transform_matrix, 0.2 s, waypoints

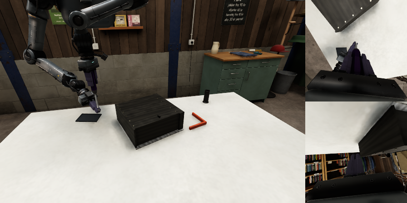R 404 -30 144, 69 49 -53, -57 82 0, 2. L 414 -23 316, 0 0 -100, 85 -53 0, 27. Base. Camera 1208 74 581, -85 24 -46, 28 96 -2
right matrix: -0.436 -0.574 0.692 0.404 -0.302 0.819 0.489 -0.030 -0.847 0.004 -0.531 0.144; gripper: 0.002
left matrix: 0.530 0.848 0.003 0.414 0.848 -0.530 0.002 -0.023 0.004 0.002 -1.000 0.316; gripper: 0.027
base: 0.000 0.000 0.000

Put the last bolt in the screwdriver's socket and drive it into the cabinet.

right matrix: -0.436 -0.574 0.693 0.404 -0.302 0.819 0.488 -0.030 -0.847 0.004 -0.531 0.144; gripper: 0.000
left matrix: 0.486 0.874 0.003 0.416 0.874 -0.486 0.002 -0.020 0.004 0.002 -1.000 0.311; gripper: 0.000
